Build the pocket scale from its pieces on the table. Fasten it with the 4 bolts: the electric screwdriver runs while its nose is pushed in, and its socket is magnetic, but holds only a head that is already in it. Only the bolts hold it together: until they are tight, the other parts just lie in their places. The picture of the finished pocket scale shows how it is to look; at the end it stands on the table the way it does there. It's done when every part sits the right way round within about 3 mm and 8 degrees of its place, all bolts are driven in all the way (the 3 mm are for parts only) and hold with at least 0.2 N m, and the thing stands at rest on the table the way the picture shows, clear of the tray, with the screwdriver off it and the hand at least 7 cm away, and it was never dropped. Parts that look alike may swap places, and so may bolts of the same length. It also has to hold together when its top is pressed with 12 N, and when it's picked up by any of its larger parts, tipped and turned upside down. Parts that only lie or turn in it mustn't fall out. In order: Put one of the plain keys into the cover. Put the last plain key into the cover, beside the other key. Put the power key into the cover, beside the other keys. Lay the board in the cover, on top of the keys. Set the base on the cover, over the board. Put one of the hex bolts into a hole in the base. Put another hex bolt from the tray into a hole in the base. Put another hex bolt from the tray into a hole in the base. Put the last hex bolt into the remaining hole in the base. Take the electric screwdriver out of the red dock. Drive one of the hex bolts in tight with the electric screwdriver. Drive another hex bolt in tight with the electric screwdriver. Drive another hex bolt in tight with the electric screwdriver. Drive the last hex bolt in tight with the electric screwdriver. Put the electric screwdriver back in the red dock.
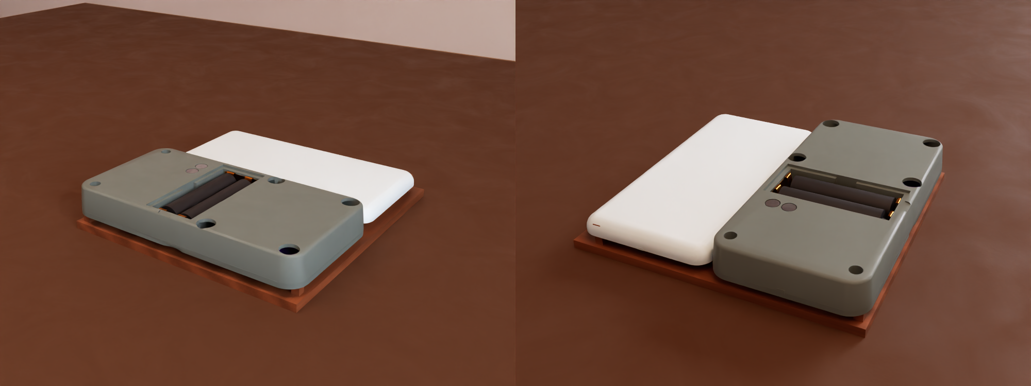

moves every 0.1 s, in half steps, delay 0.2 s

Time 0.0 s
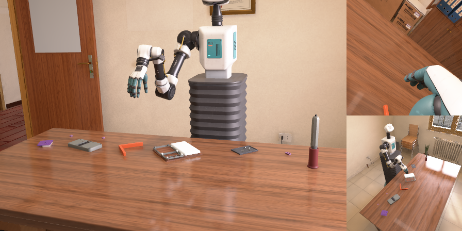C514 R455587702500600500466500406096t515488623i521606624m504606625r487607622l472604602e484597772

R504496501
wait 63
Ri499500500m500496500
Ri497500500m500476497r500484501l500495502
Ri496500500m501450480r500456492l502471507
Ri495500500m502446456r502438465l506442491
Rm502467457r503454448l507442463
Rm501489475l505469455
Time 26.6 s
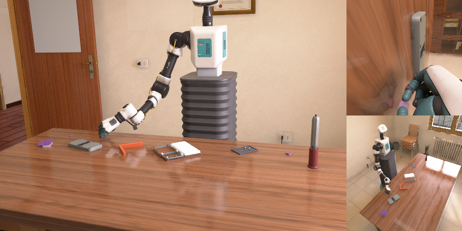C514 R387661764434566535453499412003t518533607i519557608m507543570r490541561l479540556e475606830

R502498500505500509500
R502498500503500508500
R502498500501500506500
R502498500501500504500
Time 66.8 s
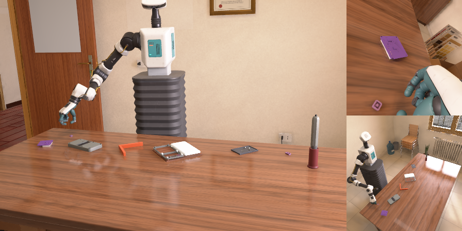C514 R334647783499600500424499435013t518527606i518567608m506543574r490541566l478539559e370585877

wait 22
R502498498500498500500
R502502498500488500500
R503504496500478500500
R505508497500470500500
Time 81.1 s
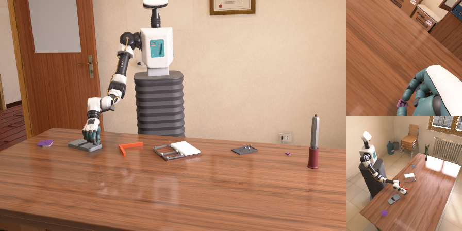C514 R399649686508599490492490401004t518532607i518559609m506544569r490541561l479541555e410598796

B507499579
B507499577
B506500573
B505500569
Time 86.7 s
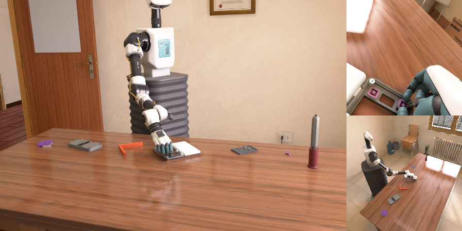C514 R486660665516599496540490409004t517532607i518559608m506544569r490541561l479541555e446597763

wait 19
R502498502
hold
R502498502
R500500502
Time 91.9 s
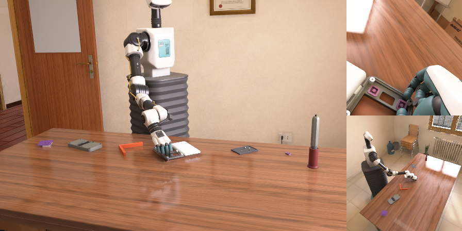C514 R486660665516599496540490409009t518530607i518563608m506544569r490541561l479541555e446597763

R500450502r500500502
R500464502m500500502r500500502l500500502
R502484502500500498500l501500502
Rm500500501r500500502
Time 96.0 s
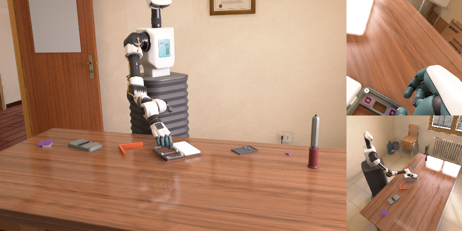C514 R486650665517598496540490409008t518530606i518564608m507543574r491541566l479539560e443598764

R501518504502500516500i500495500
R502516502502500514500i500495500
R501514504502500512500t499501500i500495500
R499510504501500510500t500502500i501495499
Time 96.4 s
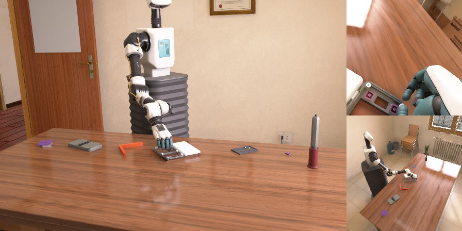C514 R486654665509600498541494409000t518535606i519558608m507543574r491541566l479539560e447598764

R499510504499500508500t500503500
R499510504499500506500t500504500i500498500
R499510504t500504500
R500510502t500504500
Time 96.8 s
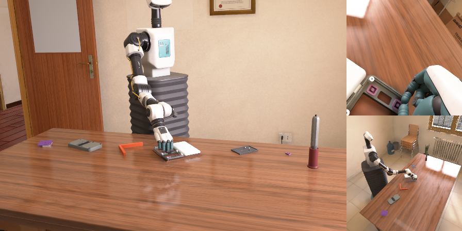C514 R485657666501600499541498409000t518537606i519552608m507543574r491541566l479539560e450597763

Rt500500499i500499499
Rt501503498i501496498m500500499r499500499l500500499
Rt501505497i501494497m500500497r499500497l500500497
Rt501506496i501493496m500500497r500500497
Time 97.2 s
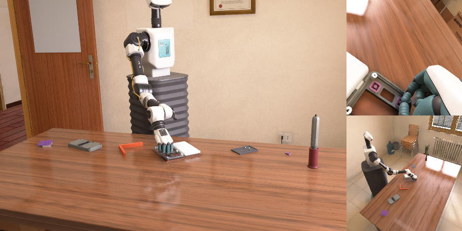C514 R485660666500600499541499409000t517540607i519552608m507543574r491541566l479539560e451596763

Rt501506497m500500497r500500497l501500497
Rm500500497r500500497l501501497
R502498502m500500497r500500497
R501500504m500500497r500500497l500500498
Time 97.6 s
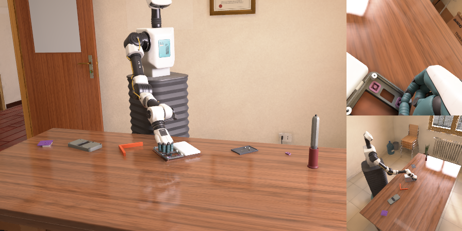C514 R485660666500600499541499409000t518540606i519550607m507543570r490540562l479539556e451596763

R501500504m500500497r500501497l500500498
R500500502m500500497l500500498
R500500502m500500497r500501498l500501498
R500500502m500501498r500501498
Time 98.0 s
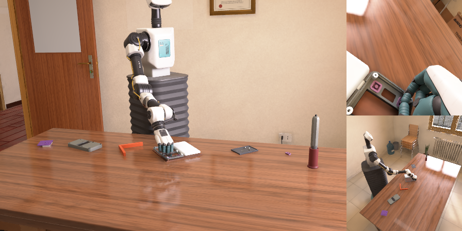C514 R485660666500600499541499409000t518540606i519550607m507543567r490541559l479539554e451596763

R499502504m500501498l500501499
R500496502m500501499r499501499l500501499
Rr499501499
Rl500501500
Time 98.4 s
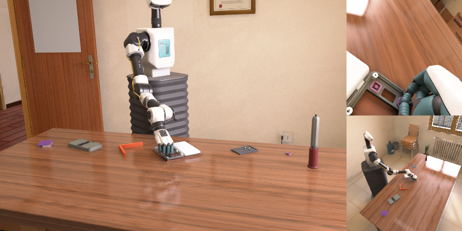C514 R485661666500600498541499409000t518540606i519550607m507544563r490542556l478541551e451596762

hold
hold
R501496504
hold
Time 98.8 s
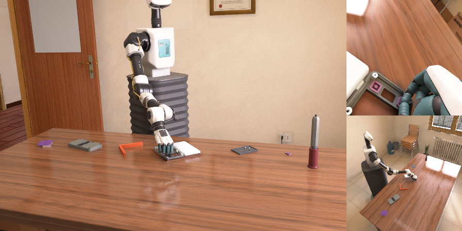C514 R485660666500600499541499409000t518540606i519550607m507545563r490543556l478542551e451596762

hold
hold
R499496504
hold
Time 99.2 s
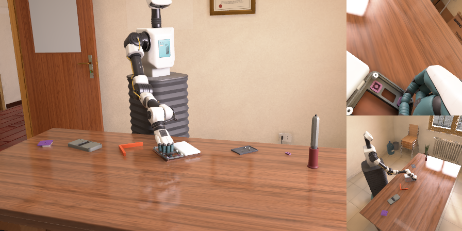C514 R485660666500600499541499409000t518540606i519550607m507545563r489543556l478542551e451596763

R499498506
R499494506
R499488504
R500478502t501505497i501496497
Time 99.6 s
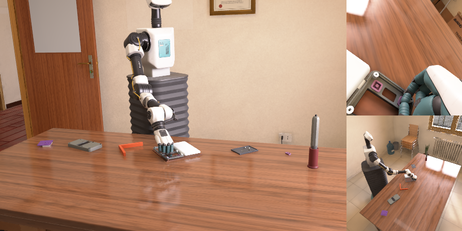C514 R485660666500600499541499409000t518540606i519550607m507545563r489543556l478542551e451596763

R500468502t500501499i500502499m500499504r500500503l501498502
R500458502t500494501i499509500m499500506r501498508l501498506
R502450502t500492501i498511501m499498508r500498506l501498507
R502454502m500498505r500499503
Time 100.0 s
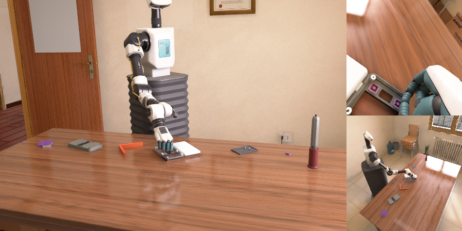C514 R485656666500600499541499409000t518540606i519552607m507544565r490542558l478541552e450597764

R502472502m500499504r500500502l500499502
Rr500500502l500500502
Rr500500502
Rm500501501r500500502
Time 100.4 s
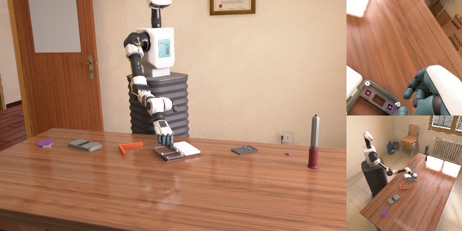C514 R485649666500600499541499409005t518532607i518562608m506542573r490541564l479539559e448598764

Rm500501501
Rm500501501
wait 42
R499492506500496500500t500495500i500504499
R501484510500490500500
R500482516500482500500
R499488524500474500500
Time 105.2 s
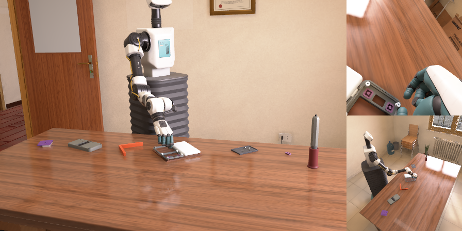C514 R485649667500600499542499409007t518531607i518563608m506543574r490541566l479539560e448598764

R496496528500468500500
R498498528500466500500
R498500528500464500500
R500498528500464500500
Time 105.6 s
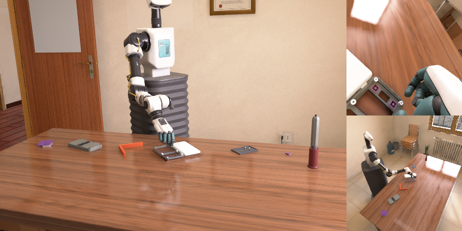C514 R485647671500600499557499418013t518527607i518566607m506544574r490541566l479539560e444599765

R500496530502466500500
R500494530502466500500
R500496530500466498500
R498498530500464498500
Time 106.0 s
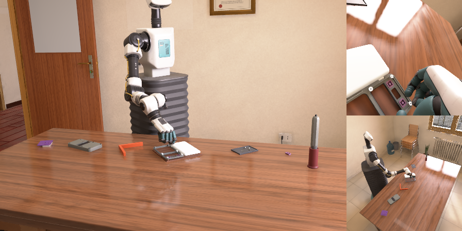C514 R484648676500600499576499436013t518527607i518566607m506544574r490541566l479539560e439599766

R498496530500464500500
R500494528500466500500
R500496530502466500500
R500496530502466500500
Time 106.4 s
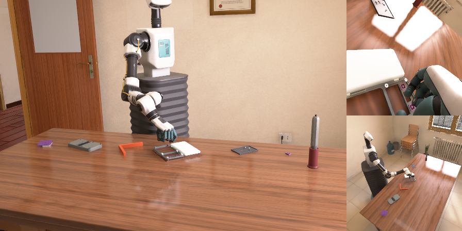C514 R484648682500600499591499458013t518527607i518566607m506544574r490541566l479539560e435599765

R500496530500466500500
R500496530500466500500
R498496528502468500500
R499496522502474500500
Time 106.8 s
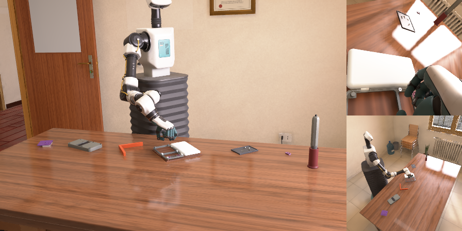C514 R484647688500600499598500481013t518527607i518566607m506544574r490541566l479539560e433599765

R500498518500478500500
R500498516500482500500
R498496512500486500500
hold
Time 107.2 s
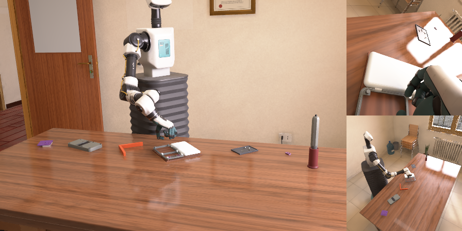C514 R484648693500600499600500502013t518527607i518566607m506544574r490541566l479539560e433598764

hold
hold
hold
hold
hold
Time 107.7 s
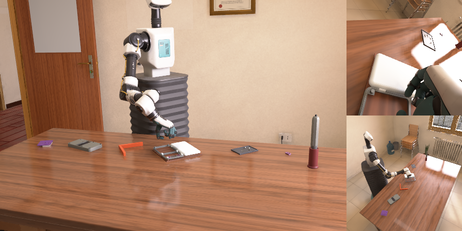C514 R484648694500600500600500508013t518527607i518566607m506544574r490541566l479539560e433598763

B503502502
B511505506
B520510511
B528515515
B535519519
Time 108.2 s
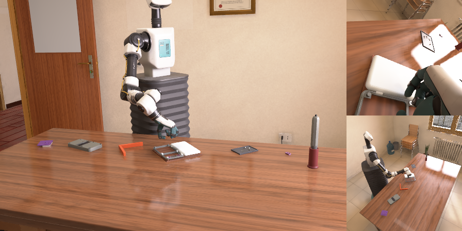C514 R487647693501600499600499509013t518527607i518566607m506544574r490541566l479539560e435598762

B540521522
R504498501 B542523524
B544524526
B544523525
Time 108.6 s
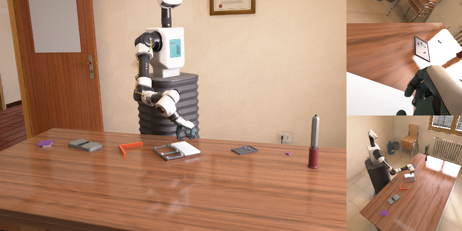C514 R513647686500600500599500515013t518527607i518566607m506544574r490541566l479539560e454598753

B542522524
B538520521
B533517518
B525513514
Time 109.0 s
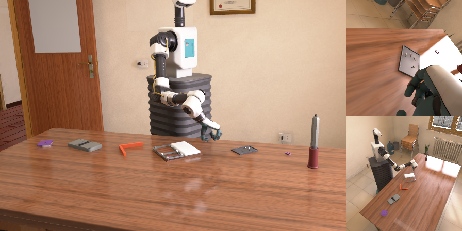C514 R543648680500600500597500522013t518527607i518566607m506544574r490541566l479539560e479598742

B516509510
B507504504
B505502502
B509503505
